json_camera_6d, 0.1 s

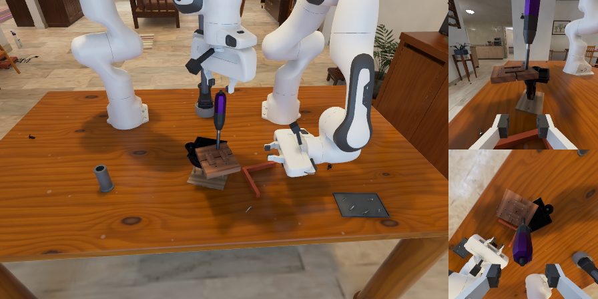R -11 -175 709, -4 82 56, -73 -41 55, 56. L 146 9 843, -100 4 -6, -7 -63 77, 34. Camera 669, 1 -78 -63
{"right": {"position": [-0.011, -0.175, 0.709], "rotation": [-0.681, 0.392, -0.618, -0.731, -0.409, 0.546], "gripper": 0.056}, "left": {"position": [0.146, 0.009, 0.843], "rotation": [0.009, -0.777, -0.629, -0.074, -0.628, 0.775], "gripper": 0.034}}

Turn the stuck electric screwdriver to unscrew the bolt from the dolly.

{"right": {"position": [-0.011, -0.176, 0.712], "rotation": [-0.771, 0.331, -0.544, -0.636, -0.457, 0.622], "gripper": 0.056}, "left": {"position": [0.146, 0.009, 0.843], "rotation": [0.008, -0.777, -0.629, -0.074, -0.628, 0.775], "gripper": 0.034}}
